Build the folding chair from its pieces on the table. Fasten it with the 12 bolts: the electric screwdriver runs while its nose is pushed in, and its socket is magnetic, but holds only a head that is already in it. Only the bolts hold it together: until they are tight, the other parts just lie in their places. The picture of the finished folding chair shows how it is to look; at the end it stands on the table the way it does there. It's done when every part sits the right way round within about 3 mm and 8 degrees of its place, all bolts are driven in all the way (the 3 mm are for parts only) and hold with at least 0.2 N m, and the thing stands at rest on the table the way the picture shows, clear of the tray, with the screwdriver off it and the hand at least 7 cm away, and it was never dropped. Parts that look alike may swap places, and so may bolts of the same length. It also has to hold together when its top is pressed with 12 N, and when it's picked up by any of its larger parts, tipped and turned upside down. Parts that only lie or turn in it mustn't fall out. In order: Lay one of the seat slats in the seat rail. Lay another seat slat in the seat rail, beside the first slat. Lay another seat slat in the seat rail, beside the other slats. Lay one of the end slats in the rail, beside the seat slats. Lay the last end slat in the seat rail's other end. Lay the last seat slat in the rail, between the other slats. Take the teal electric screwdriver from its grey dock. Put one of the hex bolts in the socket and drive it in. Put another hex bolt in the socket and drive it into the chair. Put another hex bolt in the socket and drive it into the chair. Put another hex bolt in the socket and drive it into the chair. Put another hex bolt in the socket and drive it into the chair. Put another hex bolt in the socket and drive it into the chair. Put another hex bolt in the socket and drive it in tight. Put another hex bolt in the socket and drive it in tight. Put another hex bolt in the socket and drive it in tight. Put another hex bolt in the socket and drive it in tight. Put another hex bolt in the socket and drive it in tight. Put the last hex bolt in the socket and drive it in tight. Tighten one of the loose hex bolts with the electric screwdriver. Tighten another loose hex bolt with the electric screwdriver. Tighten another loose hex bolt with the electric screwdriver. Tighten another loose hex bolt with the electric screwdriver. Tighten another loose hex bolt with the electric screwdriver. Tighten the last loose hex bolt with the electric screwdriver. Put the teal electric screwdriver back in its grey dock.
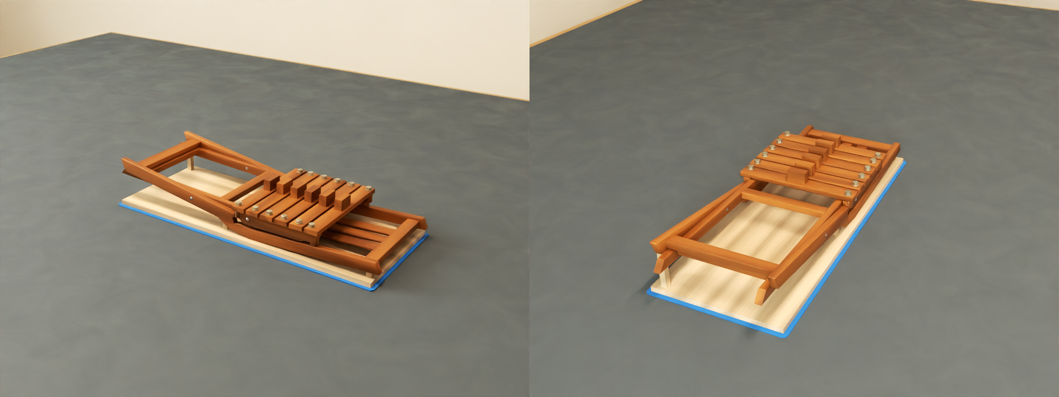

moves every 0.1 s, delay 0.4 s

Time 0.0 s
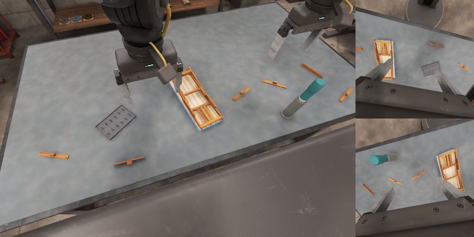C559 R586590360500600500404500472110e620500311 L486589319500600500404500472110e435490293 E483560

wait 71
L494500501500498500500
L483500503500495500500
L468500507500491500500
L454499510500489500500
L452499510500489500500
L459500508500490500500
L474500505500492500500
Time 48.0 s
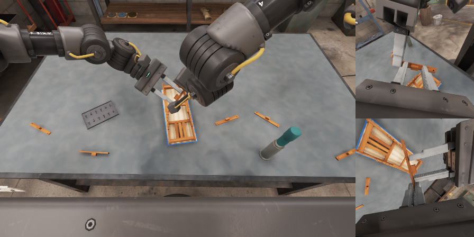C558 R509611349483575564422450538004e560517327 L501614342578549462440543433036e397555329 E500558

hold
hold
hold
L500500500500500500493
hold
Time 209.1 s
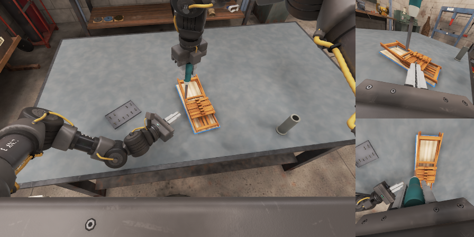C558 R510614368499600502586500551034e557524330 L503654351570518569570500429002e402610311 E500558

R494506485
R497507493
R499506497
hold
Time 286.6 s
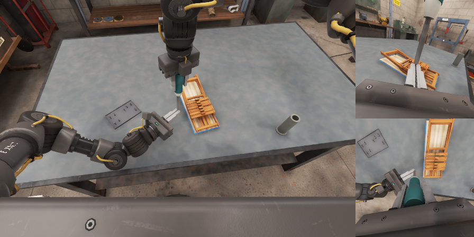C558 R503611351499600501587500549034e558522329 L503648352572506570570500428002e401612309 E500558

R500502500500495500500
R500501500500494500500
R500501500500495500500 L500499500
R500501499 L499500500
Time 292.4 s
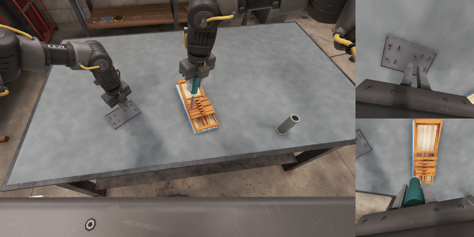C558 R518624360499600501587500549034e568531332 L439667369501600501564499577013e404562331 E500558

hold
hold
L500500500
Le503497501
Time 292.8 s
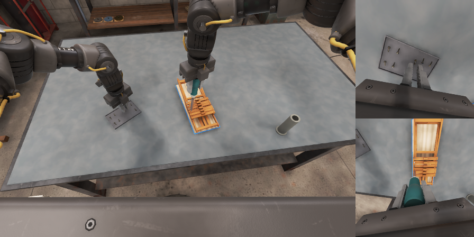C558 R518626361499600501587500549034e568532332 L439670370500600500564500577013e406564332 E500558

hold
hold
hold
hold
hold
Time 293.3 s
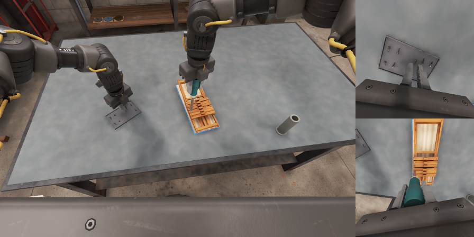C558 R518627361499600501587500549034e567533332 L439671369500600500564500577013e406565332 E500558

hold
hold
hold
hold
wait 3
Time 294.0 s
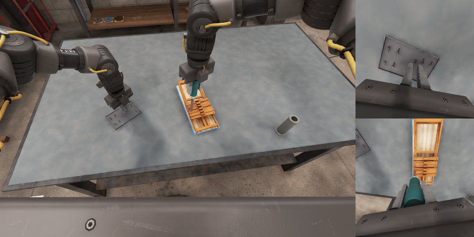C558 R518627361499600501587500549034e567533332 L439671369500600501564500577013e407564332 E500558

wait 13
L500500500500500500497
R499500502 L500503500500498500500
R498502504 L501507500500496500506
R498503504 L501510500500496500500
R498503503 L500509501
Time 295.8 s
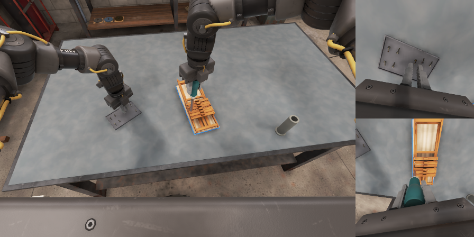C558 R518627361499600501587500549034e567533332 L439671369500600501564500577013e407564332 E500558

R499502500 L500506500500499500500
R500502499 L499502499
L499501499
R500500499
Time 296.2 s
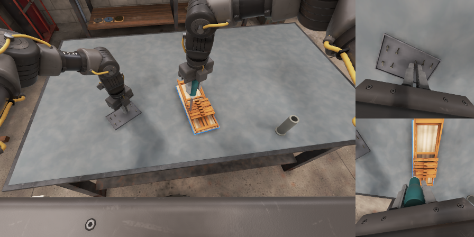C558 R517628362499600501587500549034e566534333 L439674370500600500561500580009e408566332 E500558

hold
R500500499
hold
R500501500
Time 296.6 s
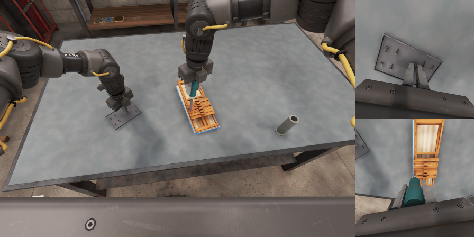C558 R517629362499600501587500549034e566534333 L439675370500600500560500580008e408568332 E500558

hold
R499501499
R499500499
hold
hold
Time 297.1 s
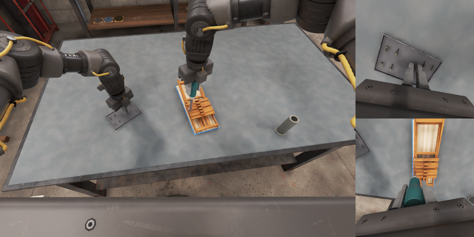C558 R517630362499600501587500549034e566535333 L439675370500600500560500580008e408568332 E500558

hold
hold
hold
hold
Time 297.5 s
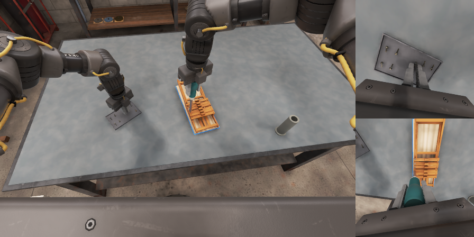C558 R517630362499600501587500549034e566535333 L439675370500600500560500580008e408568332 E500558

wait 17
R500500500
R500501500
R499501500
R499501500
R499500499
R500500498
R501500499
R502500501
R501500502
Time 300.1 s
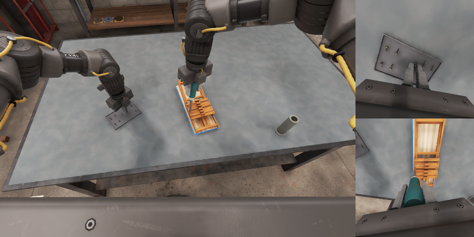C558 R517631362499600501587500549034e565536333 L439675370500600500560500580008e408568332 E500558

R499500501
hold
R499500499
R500500500
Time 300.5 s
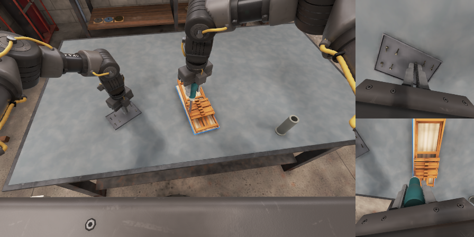C558 R517631361499600501587500549034e566536333 L439675370500600500560500580008e408568332 E500558

R501500501
R500500501
R499500500
R499500499
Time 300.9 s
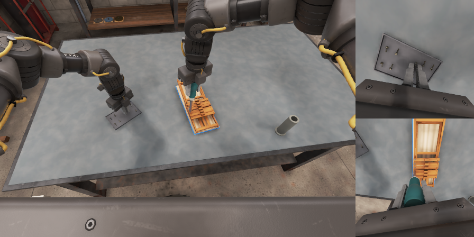C558 R517631362500600501587500549034e565536333 L439675370500600500560500580008e408568332 E500558

hold
R500500499
hold
hold
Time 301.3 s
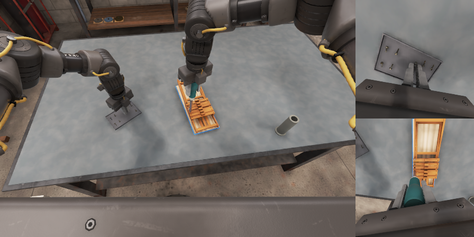C558 R517631362500600501587500549034e565536333 L439675370500600500560500580008e408568332 E500558

hold
hold
hold
hold
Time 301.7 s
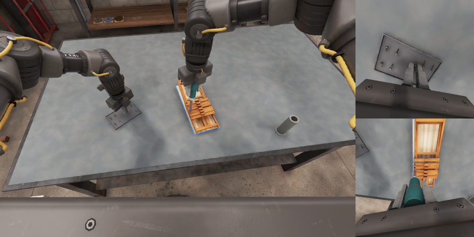C558 R517631362500600502587500549034e566536333 L439675370500600500560500580008e408568332 E500558

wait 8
L500501500500500500492
R500502500
R499503500
R499504501
R500505501
hold
R500504500
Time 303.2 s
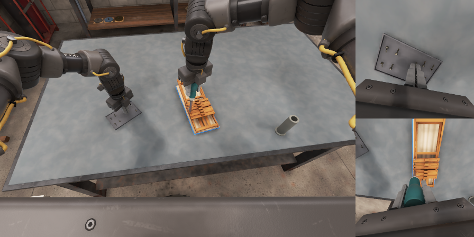C558 R517631362500600502587499549034e566536333 L439675370500600500560500580002e408568332 E500558

hold
L500500500
L500495500
L501488501501501499500
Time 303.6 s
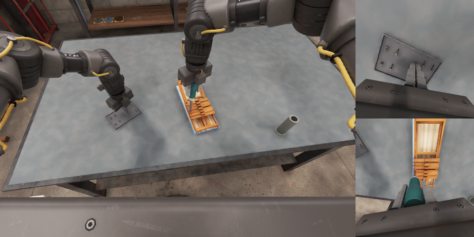C558 R517632362500600501587500549034e565536334 L439675370500600500560500580002e408568332 E500558

L509480499504507496500
R500504499 L519477495509515492500
L529478490515523489500
L536481487519528488500
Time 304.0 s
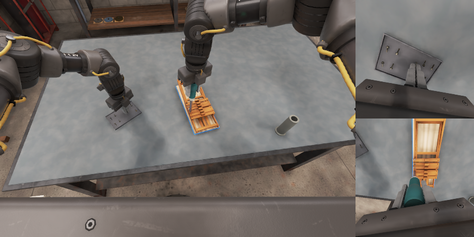C558 R517632362500600501587499549034e565536333 L439673370500600501560499580002e407566332 E500558

L541486487522530488500e471498487
R500504500 L542490488524529489500
L543494487526528490500
L544495486528527492500
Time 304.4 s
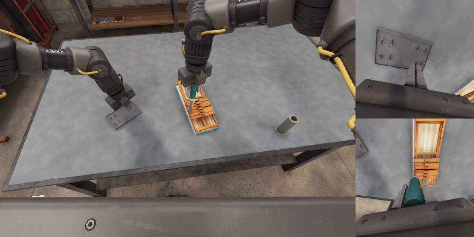C558 R517632362500600502587499549034e565537334 L449665366515598516578478559002e396561328 E500558

R500501499500498500500 L543498486530526494500e490530488
R500499499500497500500 L541499488531525495500e491541485
R500497500500496500500 L541499490533523497500e494552481
R500496500499497500500 L541501491534521498500
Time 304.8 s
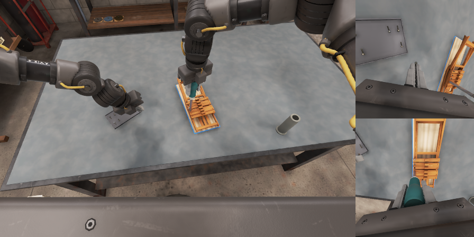C558 R517630362500600501587500549034e565535333 L463660362535587535588457520002e390561325 E500558

R500494500 L541498492536518499500
R500494500 L542497491537517500500
L540496490538514501500
R501497500 L539496492539512502500e529559480
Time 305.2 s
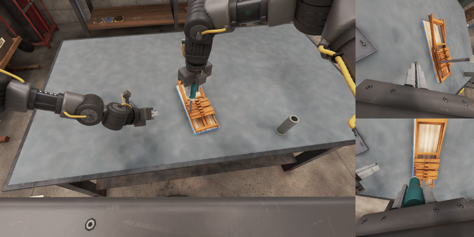C558 R517631362500600502585499552034e565536333 L480661357554566552584454472002e387578320 E500558

L531496494534508502500
L523495496528505502500
L513493497517503501500
L506493498
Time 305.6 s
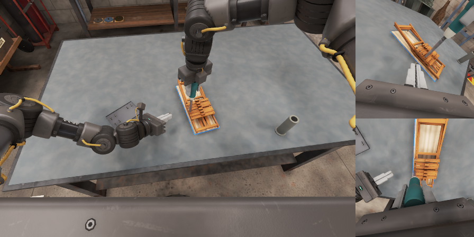C558 R517630362500600501585500553034e565535333 L497659353568534565573481435002e396604313 E500558

L501494500
hold
L500499500
hold
